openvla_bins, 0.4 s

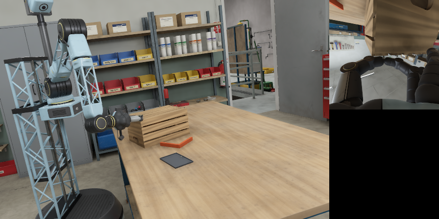R -145 42 1450, 64 -10 76, -77 2 64, 0, tips 0 -12 158, 30 115 165, 0 10 161, -30 114 166. Base. Camera 1250, -13 -97 -20

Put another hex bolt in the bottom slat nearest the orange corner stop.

128 130 128 128 128 128 0 128 128 128 128 128 128 128 128 128 128 128 128 128 128 128
